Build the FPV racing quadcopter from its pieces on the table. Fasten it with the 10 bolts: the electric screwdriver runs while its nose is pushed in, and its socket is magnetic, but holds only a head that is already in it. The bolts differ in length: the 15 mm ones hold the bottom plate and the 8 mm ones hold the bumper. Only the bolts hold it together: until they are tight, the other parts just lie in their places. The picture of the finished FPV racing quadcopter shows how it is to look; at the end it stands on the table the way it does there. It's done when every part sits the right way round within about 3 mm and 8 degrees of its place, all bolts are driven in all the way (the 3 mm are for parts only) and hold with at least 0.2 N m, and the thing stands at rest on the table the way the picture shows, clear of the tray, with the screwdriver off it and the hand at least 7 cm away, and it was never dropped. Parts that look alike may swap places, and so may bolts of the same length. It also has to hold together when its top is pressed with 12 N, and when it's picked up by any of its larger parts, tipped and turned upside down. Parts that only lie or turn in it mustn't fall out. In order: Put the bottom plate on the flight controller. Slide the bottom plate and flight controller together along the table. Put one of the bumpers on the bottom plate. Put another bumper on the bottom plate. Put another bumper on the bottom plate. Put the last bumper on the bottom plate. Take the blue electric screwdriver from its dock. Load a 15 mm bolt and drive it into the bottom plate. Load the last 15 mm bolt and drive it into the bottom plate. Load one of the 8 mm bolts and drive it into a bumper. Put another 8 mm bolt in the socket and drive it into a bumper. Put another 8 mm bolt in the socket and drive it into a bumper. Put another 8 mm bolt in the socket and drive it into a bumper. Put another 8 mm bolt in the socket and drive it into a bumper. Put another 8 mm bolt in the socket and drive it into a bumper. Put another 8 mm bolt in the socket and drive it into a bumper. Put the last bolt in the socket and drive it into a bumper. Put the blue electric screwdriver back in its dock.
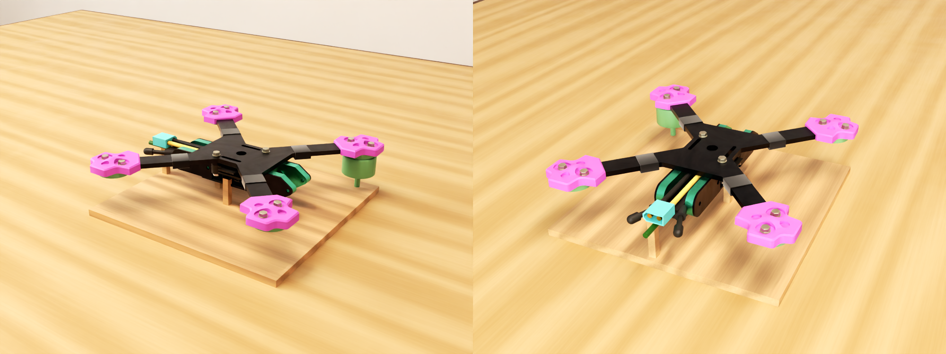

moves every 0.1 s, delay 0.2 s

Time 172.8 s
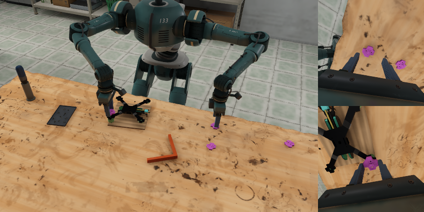C540 R440711491500600501485501401041e401638552 L567720484500600499486499401065e615643539

L500504500
R500500500
hold
hold
hold
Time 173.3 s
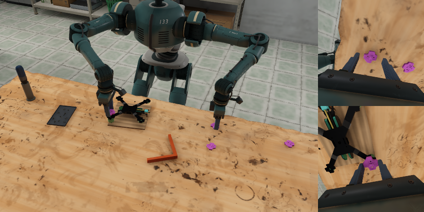C540 R440711491500600501485501401041e401639552 L568725486500600500479500402065e616645539

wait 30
R500501500500500499500
R499502500502500496500
R498503500505500493500
R498505499508500489500
R499506499510500487500
R498507499510500486500
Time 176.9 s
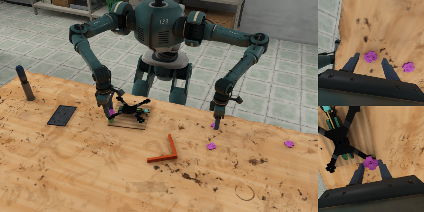C540 R439711491506600505485505401041e401641552 L568725486500600500479500402065e616645539

R498507499508500488500
R499507499505500493500
R500505500502500497500
R500504500
R501503500
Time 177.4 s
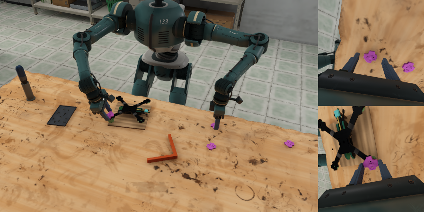C540 R439715490528594520488524404041e405650550 L568725486500600500479500402065e616645539

R502502500
R503501501
R502500502
R502500503
R502500503500500501500
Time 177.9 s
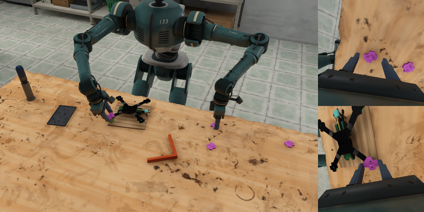C540 R439716490528594520488524404041e405650550 L568725486500600500479500402065e616645539

R502501503498500503500
R502501502496500505500
R502502501495500507500
R502503501493500509500e496487502
R502503501492500511500 Le500500500
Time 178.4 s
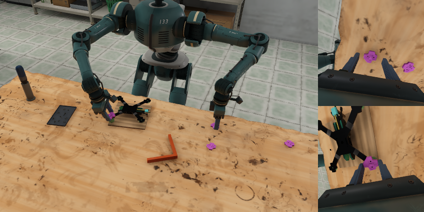C540 R440716491523596517487520403041e403649551 L568725486500600500479500402065e616645539

R502502501492500511500e498488501
R501503501493500509500 Le501505502
R501502501496499506500
R500502501498500504500
hold
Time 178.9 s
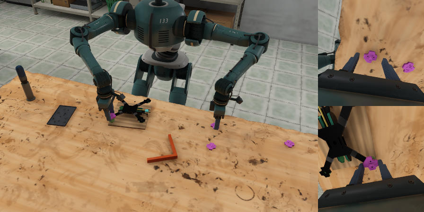C540 R440718491503600502484502401041e401643552 L568725486500600500479500402065e616645539

R501502500
R501502500500500500500
L500501500
hold
hold
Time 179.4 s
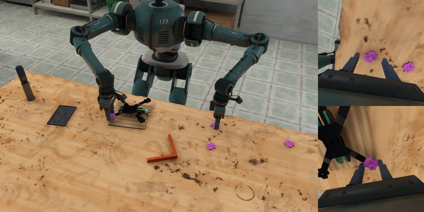C540 R440718491500600501485501401041e401642552 L568725486500600500479500402065e616645539

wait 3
R500502500500500500514
hold
hold
R500499500
R500497500
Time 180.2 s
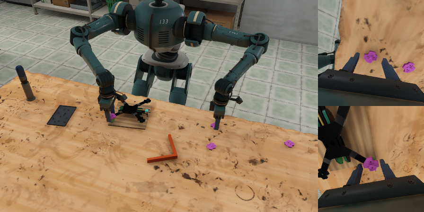C540 R440719492500600501485501401055e401643552 L568725486500600500479500402065e616645539

R500488500
R500480500e499486501
R500477500 Le500500500
R500479500
R500488500
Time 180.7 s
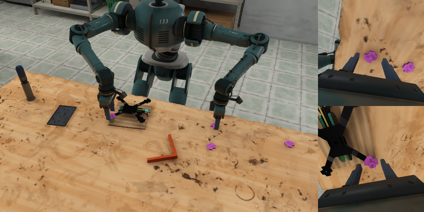C540 R440714492500600501484501401055e401640552 L568725486500600500479500402065e615644539

hold
hold
hold
L500500500
hold
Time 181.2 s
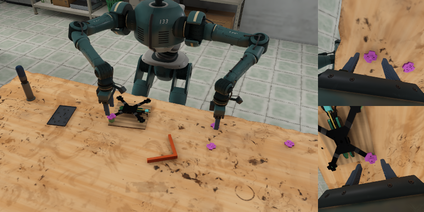C540 R440708491500600501485501401055e401637553 L568725486500600500479500402065e616645539

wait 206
L500501500
L500503501
L500505501
L500505501
L500505501
L500505500
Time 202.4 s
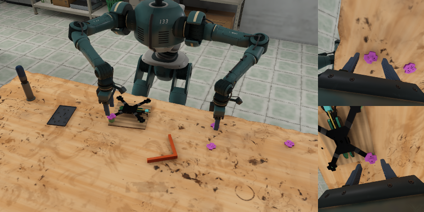C540 R440708491500600501485501401055e401637553 L568726486500600500479500402065e615645539

L500505500500501500500
L499505500
L499505499
L500504499
L500504500
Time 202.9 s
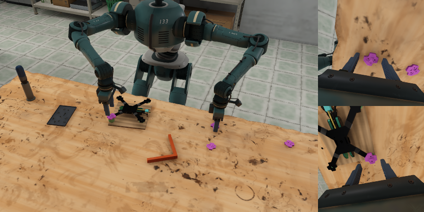C540 R440708492500600501485501401055e401637553 L568729486500600500478500403065e615645538

L500500500
hold
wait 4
L500500500500500500460
L500500500500500500460
L500500500500500500460
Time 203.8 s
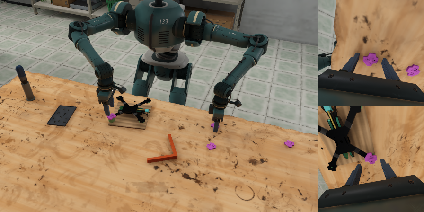C540 R440708491500600501485501401055e401637553 L568729486500600500478500403065e615645538

L500500500500500500460
L500500500500500500460
L500500500500500500490
L500500500500500500490
L500500500500500500490
